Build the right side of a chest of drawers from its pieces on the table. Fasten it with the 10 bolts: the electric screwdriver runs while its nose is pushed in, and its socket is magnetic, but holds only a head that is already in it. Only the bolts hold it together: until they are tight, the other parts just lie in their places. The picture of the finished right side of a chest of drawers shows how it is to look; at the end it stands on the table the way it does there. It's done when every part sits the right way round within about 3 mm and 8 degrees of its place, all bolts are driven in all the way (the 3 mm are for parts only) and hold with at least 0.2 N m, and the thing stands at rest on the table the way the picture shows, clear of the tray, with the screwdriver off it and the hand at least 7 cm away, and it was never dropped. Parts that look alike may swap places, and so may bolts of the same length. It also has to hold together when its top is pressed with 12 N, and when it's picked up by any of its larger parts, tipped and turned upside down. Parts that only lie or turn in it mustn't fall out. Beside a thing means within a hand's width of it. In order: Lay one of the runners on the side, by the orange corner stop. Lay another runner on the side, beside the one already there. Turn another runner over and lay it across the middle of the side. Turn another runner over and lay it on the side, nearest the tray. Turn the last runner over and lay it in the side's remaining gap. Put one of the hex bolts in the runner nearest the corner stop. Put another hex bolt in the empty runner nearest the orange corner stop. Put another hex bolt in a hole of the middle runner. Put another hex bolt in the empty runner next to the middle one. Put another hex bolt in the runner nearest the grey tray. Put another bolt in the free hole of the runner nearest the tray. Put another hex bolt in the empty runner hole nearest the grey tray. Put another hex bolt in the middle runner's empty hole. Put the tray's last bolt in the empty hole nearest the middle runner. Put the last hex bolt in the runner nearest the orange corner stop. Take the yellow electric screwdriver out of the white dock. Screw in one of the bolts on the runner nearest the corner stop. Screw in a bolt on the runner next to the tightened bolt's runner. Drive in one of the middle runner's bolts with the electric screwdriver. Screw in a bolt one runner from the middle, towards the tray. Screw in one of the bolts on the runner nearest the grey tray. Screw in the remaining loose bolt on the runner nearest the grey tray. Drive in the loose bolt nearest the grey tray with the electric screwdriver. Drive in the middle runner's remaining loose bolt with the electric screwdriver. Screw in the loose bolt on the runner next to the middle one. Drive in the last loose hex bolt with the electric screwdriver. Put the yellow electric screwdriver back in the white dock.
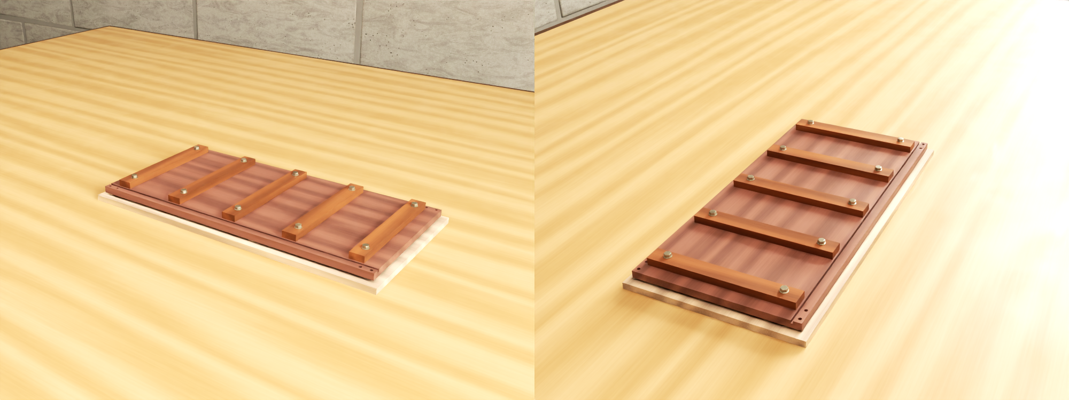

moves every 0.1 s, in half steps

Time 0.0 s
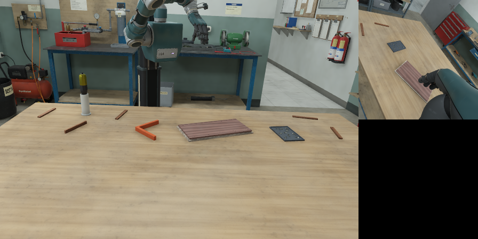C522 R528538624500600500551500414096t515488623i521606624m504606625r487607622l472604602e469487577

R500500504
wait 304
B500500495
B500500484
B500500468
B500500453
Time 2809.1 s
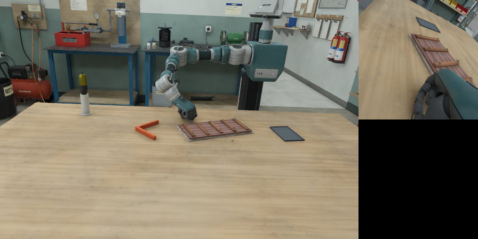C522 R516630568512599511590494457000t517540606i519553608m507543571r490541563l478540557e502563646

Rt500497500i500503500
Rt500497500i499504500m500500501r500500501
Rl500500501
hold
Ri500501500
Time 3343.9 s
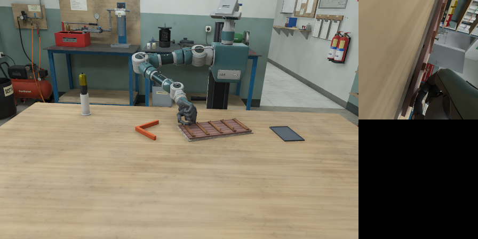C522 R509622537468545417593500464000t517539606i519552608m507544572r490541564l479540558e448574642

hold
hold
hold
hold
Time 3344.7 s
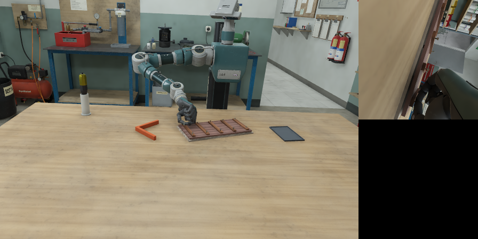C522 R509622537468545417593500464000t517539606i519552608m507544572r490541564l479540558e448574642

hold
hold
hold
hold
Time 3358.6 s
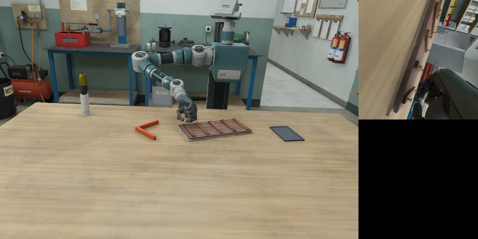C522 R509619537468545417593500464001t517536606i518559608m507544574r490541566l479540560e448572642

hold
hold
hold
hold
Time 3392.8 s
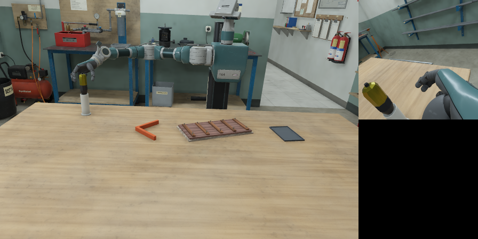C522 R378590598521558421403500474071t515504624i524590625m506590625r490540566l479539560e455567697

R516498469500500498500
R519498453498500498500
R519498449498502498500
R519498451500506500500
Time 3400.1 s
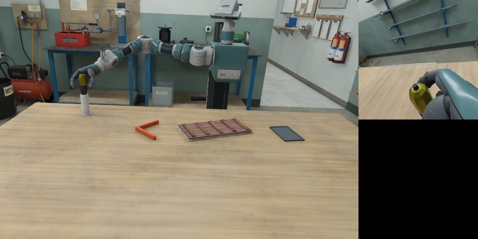C522 R385590569503557418400501497068t515506624i524588625m506588625r490540566l479539560e450553681

Rt500505500i500495500m500495500
Rt500505500i500495500m500495500
Rt500505500i500495500m500495500
Rt500504500i500495500m500495500
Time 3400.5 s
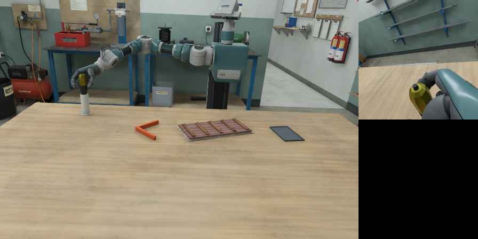C522 R385590569503557418400501497053t515513624i524581625m506581625r490540566l479539560e450553681

Rt500504500i500495500m500495500
Rt500504500i500495500m500495500
Rt500504500i500495500m500495500
Rt500504500i500495500m500495500
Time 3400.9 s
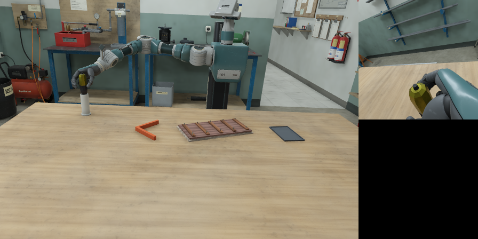C522 R385589569503557418400501497043t515517624i524575625m506575625r490540567l479539560e450553681

Rt500504500i500495500m500495500
Rt500504500i500495500m500495500
Rt500504500i500495500m500495500
Rt500504500i500495500m500495500
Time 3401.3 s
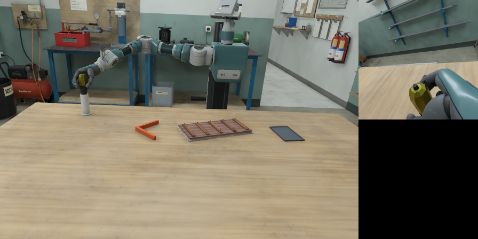C522 R385589569503557418400501497032t515521624i524569625m506569625r490540567l479539560e450553681

Rt500504500i500495500m500495500
Rt500504500i500495500m500495500
Rt500504500i500495500m500495500
Rt500504500i500495500m500495500
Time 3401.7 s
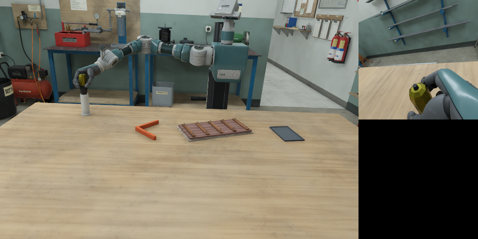C522 R385589569503557418400501497023t515525624i524563626m506564625r490540567l479539560e450553681

Rt500504500i500495500m500495500
Rt500504500i500494500m500495500
Rt500505500i500494500m500495500
Rt500505500i500494500m500494500
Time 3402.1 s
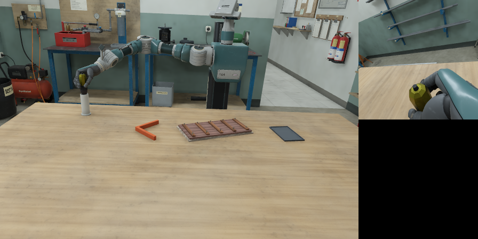C522 R385589569503557418400501497012t515531624i524556626m506559626r490540566l479539560e450553681

Rt500505500i500494500m500494499
Rt499500500i500499499m500493499
Rt501514496i498492497m500493497r500500499l500500499
Rt504530488i496484493m499487493r500500497l500500497
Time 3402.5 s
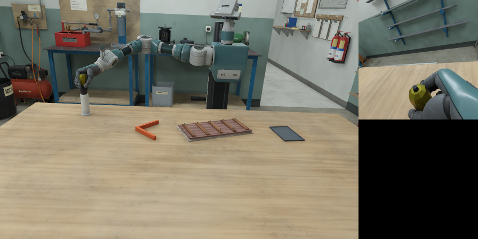C522 R385589569503557418400501497010t515530625i524554626m507556627r490540566l479539560e450553681

Rt506543478i495480490m498481487
Ri495480490m498481488r500500497
Rt505537480r500500497l501500498
R504498504t505536481r500500497l501501498
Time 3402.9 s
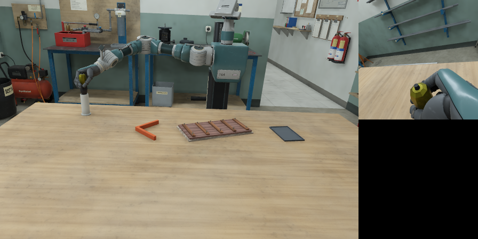C522 R385590569503557418400501497001t516536622i522552624m506553624r490541562l479540556e450553681

R504494504r500500497l501501498
R504484504l500500498
R502472504r500501497l500500498
R502460504l500500498
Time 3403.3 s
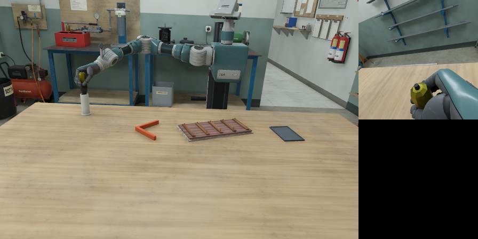C522 R385587569503557418400501497000t514537622i522552624m505552624r490542559l479540554e450553681

R504452504t506535481m499485491r500501497l500501498
R504438504l500501498
R504428504t506535482i497481491r500501498
R502420504l500501499
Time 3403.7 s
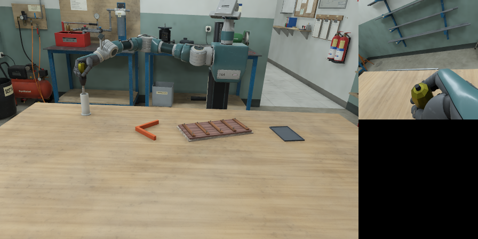C522 R385574569503557418400501497000t513537622i522551624m507551623r490543557l478541551e450551682

R500420504
R498418504t507535482i496482491
R498424502
R502434502t507535482
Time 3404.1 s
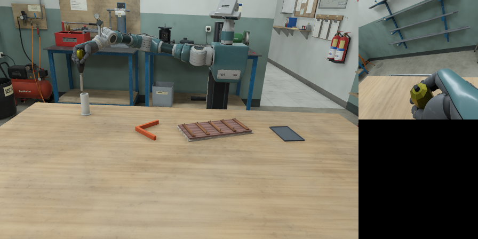C522 R385559569503557418400501497000t512538622i523550623m507551623r490543556l478542551e450551680

R504452502i496484492
R504472502t509535482
hold
Ri496483492
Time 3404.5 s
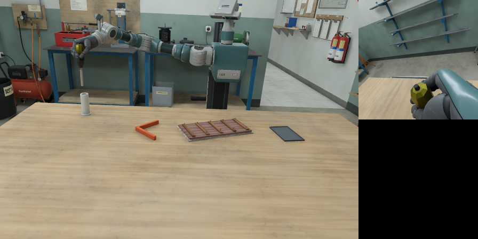C522 R385555570503557418400501497000t513538622i522551623m507551623r490543556l478542551e449551679

Rt508534482
hold
Ri495484493
hold
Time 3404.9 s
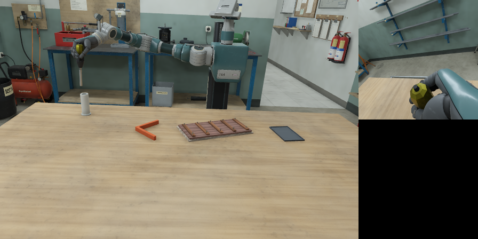C522 R385555569503557418400501497000t513538622i524551624m507551623r490543556l478542551e449551679

Rt509534482
Ri495481491
hold
hold
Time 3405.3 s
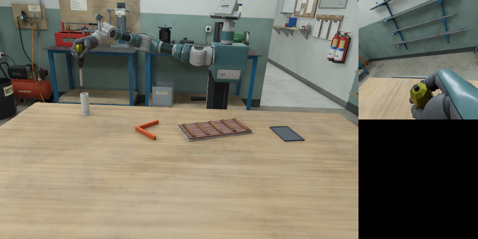C522 R385555569503557418400501497000t514538622i524551624m507551623r490543556l478542551e449551679

Ri495482491
hold
hold
hold
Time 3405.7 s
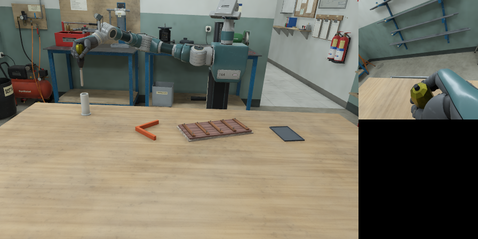C522 R385555569503557418400501497000t514538622i523551624m507551623r490543556l478542551e449551679

hold
Rt509534482
hold
hold
hold
hold
hold
hold
hold
hold
hold
hold
hold
hold
hold
hold
hold
hold
hold
hold
hold
hold
Rt509534482
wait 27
Rt510534482
hold
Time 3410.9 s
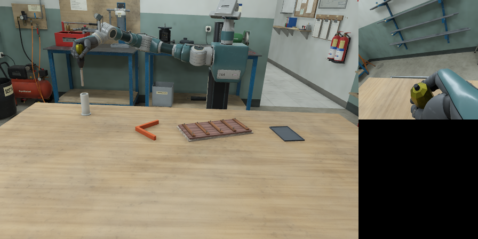C522 R385555569503557418400501497000t514538622i522551624m507550623r490543556l478542551e449551679

hold
Rm498487493
Rt508534482
Ri496481491m498488493
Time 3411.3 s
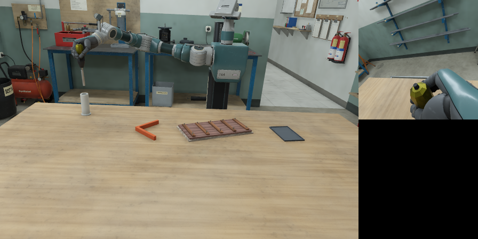C522 R385555569503557418400501497000t515538622i522551624m506550623r490543556l478542551e449551679

Rm499489493
hold
Ri496483492m498488493
Rm500489494
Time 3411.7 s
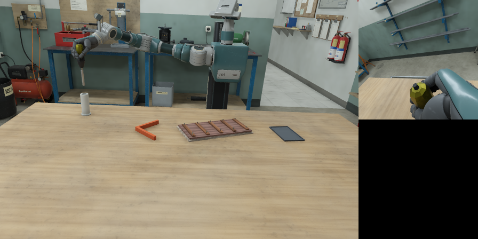C522 R385555569503557418400501497000t515538622i523551624m507550623r490543556l478542551e449551679

hold
Ri496481491
Rt507534482i496480490m503495497
Rm503496498
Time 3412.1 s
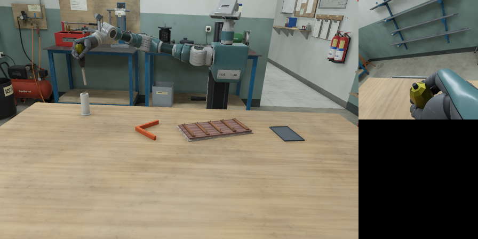C522 R385555569503557418400501497000t516538622i523551624m504550623r490543556l478542551e449551679

Ri496482491m502494497
Ri496483492m500489494
Rt506533483
Ri496482492m501490495
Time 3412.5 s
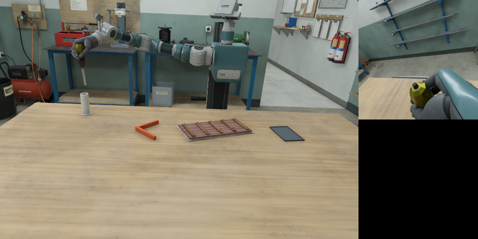C522 R385555569503557418400501497000t516538621i522552624m503550623r490543555l478542551e449551679

R508496499i496480490m503493497
R524488492500494500500m502493496
R543480485500488500500i496481491m500489494
R566482473500480500500i495485493m499488492
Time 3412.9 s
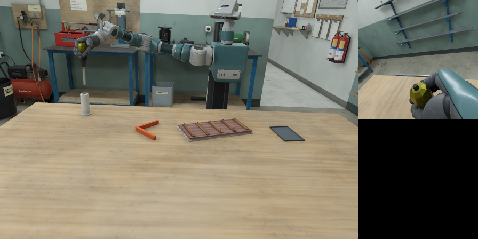C522 R390553567507557418400501492000t515538621i523551624m505551624r490543556l478542551e449551679

R582490466500474500500m500488493
R588498464500472498500i495482492m500489494e496512496
R588502466500472498500t506533483i495484492m500491495
R592500466500472498500i495484493m503493497
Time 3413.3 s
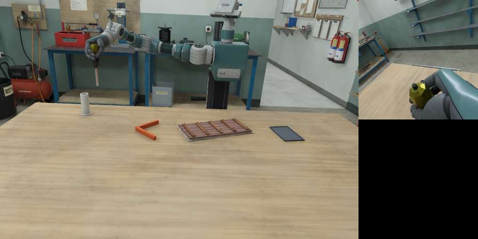C522 R408553560523557421404502473000t515538622i524551624m503551624r490543555l478542551e449552679

R592502468500472498500i495483492m503493496
R592500466500472498500t505532483i495482491m502491495
R588502466500472498500t505532484i496479490m500489494
R588504464500472498500i496480490m500489493
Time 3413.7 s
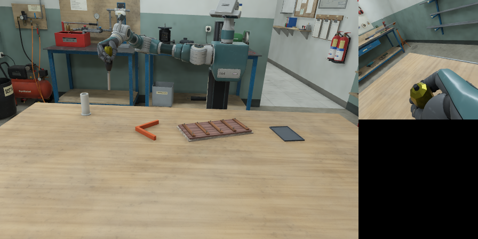C522 R426554553539556427411503455000t515539621i524551624m505550624r490543556l478542551e448553677

R588504466500472498500i495484493m499488493
R590504466500470500500i495483492m501490495
R590506464500470500500i496481491m502492496
R590508464500472498500t505532484i495482491m500489494e493518462
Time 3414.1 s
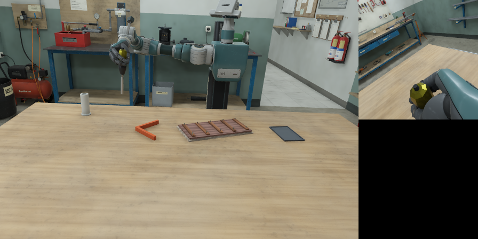C522 R445556546553555436421504438000t515539621i524551624m505551624r490543556l478542551e447555672

R590510464502472498500i495484492
R588512466502472498500i495482491m501490494
R588510464500472498500i496481491m503492496
R590512464500472500500t504532484i496479489m503491495
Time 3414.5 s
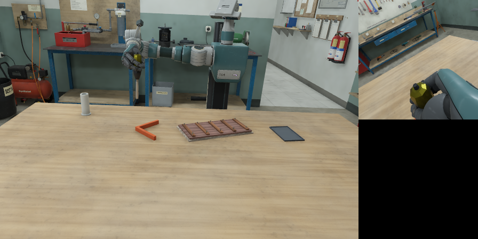C522 R460558540564555446433505426000t515539621i523551624m504551624r490543555l478542551e446558663

R590510464500472500500i495482491m501490494
R588512462500472498500m500489493
R586514460500472498500i495484492m500488493e502512440
R586516460502470498500i495485493m501490494
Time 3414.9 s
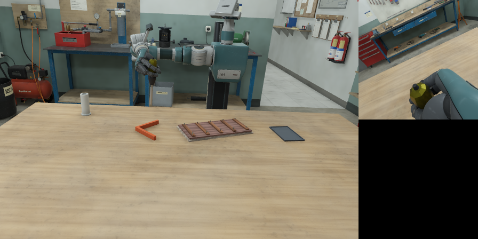C522 R480562531575554462451506413000t515538622i524550623m502551624r490544555l478542551e446561651

R590518460502470500500t504532484m503491495
R590520460500472500500
R590520460500472500500m501489494e515518429
R588520462500474498500m499488493
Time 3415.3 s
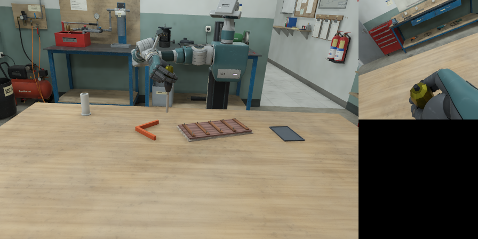C522 R498566523581554478470507405000t515539621i525550623m505551624r490544556l478542551e449565636

R588522462502472498500
R588526462502472498500
R588530462500474500500m498488493
R584536466500476500500e534522434
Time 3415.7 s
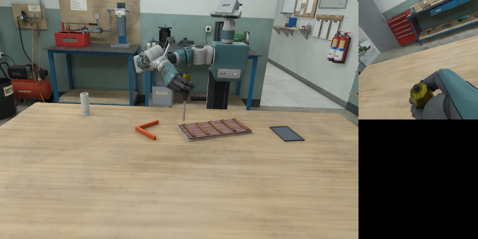C522 R516572516585553495488508401000t515539621i525550623m506550623r490544556l478542551e454570621

R574540473500476500500
R553540480500482500500m499489494
R533534490500490500500
R514520497
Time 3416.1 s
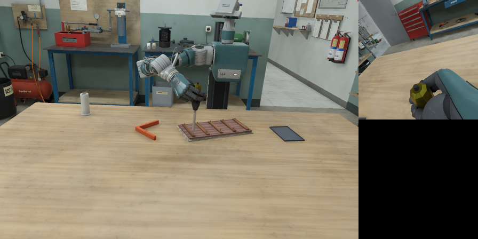C522 R525580513585552504499509400000t515539621i524550623m506550623r490544555l478542551e460574612

hold
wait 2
Ri494484492
Rm499490494
hold
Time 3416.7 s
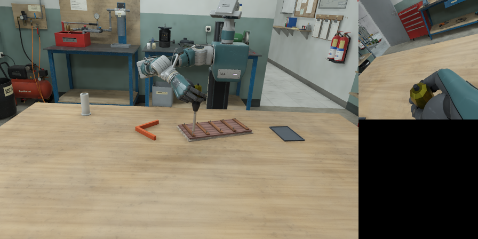C522 R525581512585552504499509400000t515539621i525550623m505550623r490544555l478542551e460575612

Ri494485493m500490495
Rm503491495
hold
Rm502490494
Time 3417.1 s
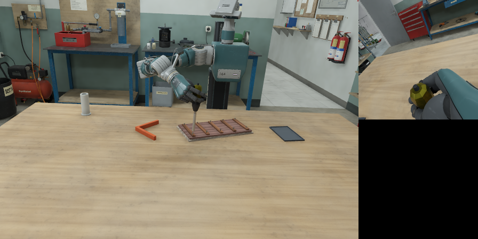C522 R525581512585552504499509400000t515539621i526549623m505551624r490544556l478542551e460575612

Ri494487493m500488493
hold
Ri494484492m501489494
Rt503530485i497476487
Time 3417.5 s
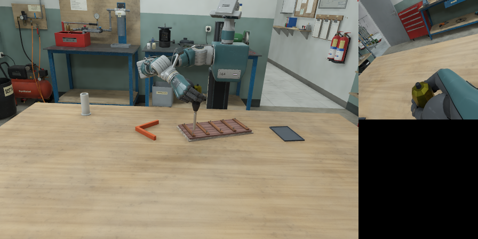C522 R525581512585552504499509400000t515540621i520552623m505550623r490544555l478542551e460575612

hold
Ri495482491
Ri496483492
Ri496484492
